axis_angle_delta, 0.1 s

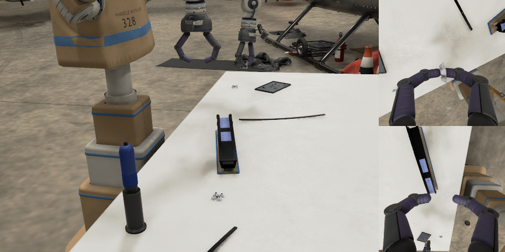R 401 -238 264, 0 0 -100, -100 0 0, 40, tips 0 -29 130, 0 28 131. L 469 149 157, -8 -21 -97, -35 -91 23, 3, tips 0 10 130, 0 -10 130. Base. Camera 759 -1439 558, -29 88 -37, 95 29 -6

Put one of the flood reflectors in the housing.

right position: 0.0 -0.1 0.0; rotation: 0.89 0.35 -0.28 0.1; gripper: 4.0; thumb: 0.0 0.0 0.0; index: 0.0 0.0 0.0
left position: 0.0 -0.1 0.0; rotation: 0.98 0.17 -0.06 0.1; gripper: 0.0; thumb: 0.0 -0.2 -0.1; index: 0.0 0.2 -0.1
base: 0.0 -5.8 0.0
